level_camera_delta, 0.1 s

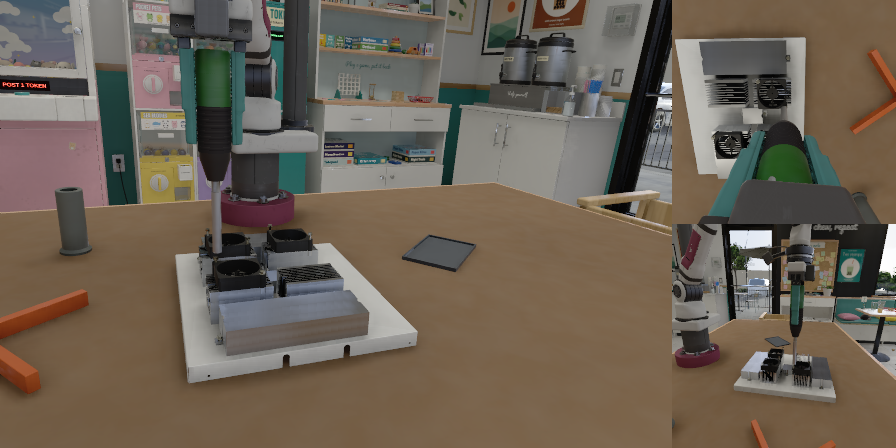R -133 67 526, 0 100 0, -97 0 -25, 37. Camera 298, 2 30 95, 100 -5 0

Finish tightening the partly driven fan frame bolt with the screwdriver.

R497501500500500500490
